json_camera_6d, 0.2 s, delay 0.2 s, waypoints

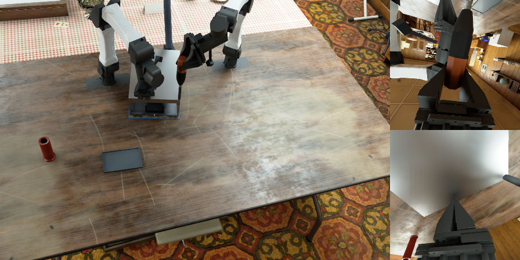R -175 -149 1615, 4 65 76, 98 13 -17, 0. L -53 -240 1479, -88 47 -4, 41 74 -53, 34. Camera 2071, 9 -62 -78
{"right": {"position": [-0.175, -0.149, 1.615], "rotation": [0.207, -0.745, 0.634, 0.977, 0.131, -0.165], "gripper": 0.000}, "left": {"position": [-0.053, -0.240, 1.479], "rotation": [0.223, 0.485, 0.846, 0.414, 0.738, -0.532], "gripper": 0.034}}

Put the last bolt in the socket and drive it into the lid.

{"right": {"position": [-0.175, -0.149, 1.615], "rotation": [0.209, -0.743, 0.636, 0.977, 0.133, -0.167], "gripper": 0.000}, "left": {"position": [-0.053, -0.240, 1.478], "rotation": [0.221, 0.482, 0.847, 0.422, 0.736, -0.529], "gripper": 0.024}}
